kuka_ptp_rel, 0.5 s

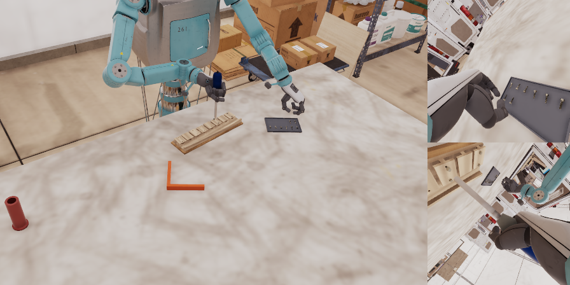R joints 52 37 -91 122 -45 -69 4, 501 -90 177, 94 -33 -5, 33 94 -2, 0, tips 37 63 103, 19 34 73, 5 33 72. L joints 43 20 -36 84 3 -83 59, 595 231 44, -1 0 -100, -88 -48 0, 3, tips 18 -34 106, 18 -60 108, 6 -44 74. Torso joints 291. Base. Camera 1548 -922 1060, -61 47 -64, 57 82 6

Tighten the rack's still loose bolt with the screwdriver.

R: PTP_REL {A1 -0.91, A2 0.06, A3 -0.39, A4 0.13, A5 -1.21, A6 -0.34, A7 0.25}
L: GRIP(2.4)
